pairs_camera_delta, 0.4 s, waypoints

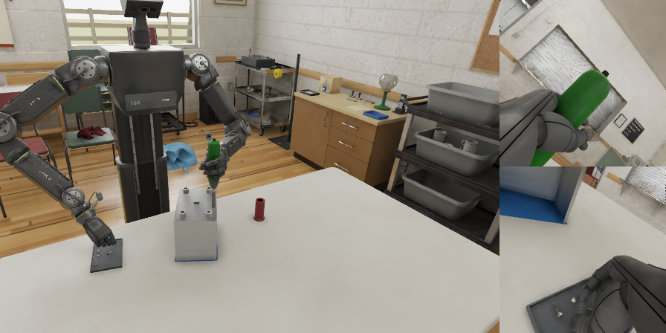R -481 269 1134, 13 79 60, 77 31 -56, 0, tips 15 32 90, 16 43 91, 5 37 53, -9 36 47, -18 35 43. L -136 -5 935, -59 23 -77, -80 -9 59, 0, tips 14 -45 102, 17 -65 105, 3 -39 104, -10 -50 102, -23 -51 91. Base. Camera 791, 5 -90 -44

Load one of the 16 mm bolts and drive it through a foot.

R: position x=+11 y=-27 z=-11 rotation rx=+10.9 ry=+8.5 rz=-9.1 thumb thumb_x=+0 thumb_y=+3 thumb_z=-2 index index_x=+1 index_y=-4 index_z=-3 middle middle_x=+0 middle_y=+0 middle_z=+0 ring ring_x=+0 ring_y=-1 ring_z=+0 little little_x=+1 little_y=-1 little_z=+0 | L: position x=+0 y=+0 z=+0 rotation rx=+0.2 ry=+0.1 rz=-0.2 thumb thumb_x=-1 thumb_y=-26 thumb_z=-15 index index_x=+0 index_y=+8 index_z=+0 middle middle_x=+1 middle_y=+12 middle_z=-7 ring ring_x=+0 ring_y=+0 ring_z=+0 little little_x=+0 little_y=+1 little_z=+0 | base forward=+0 left=+0 turn_left=+0.0
